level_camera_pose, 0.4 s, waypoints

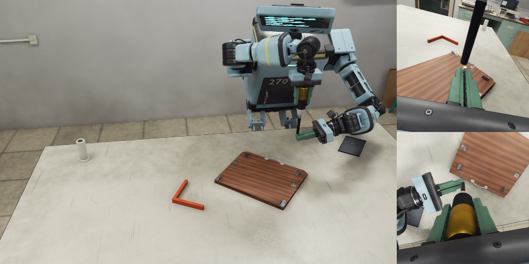R 377 646 1270, 0 100 0, -100 0 -7, 35. L 387 815 1275, -97 24 -7, -8 0 100, 2. Base. Camera 995, -2 52 85, 100 3 0
R594661567500600500400500493035 L597704569403524493492500600002 B500500500

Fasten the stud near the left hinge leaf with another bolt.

R594661568500600500400500493025 L597702568403524493492500600000
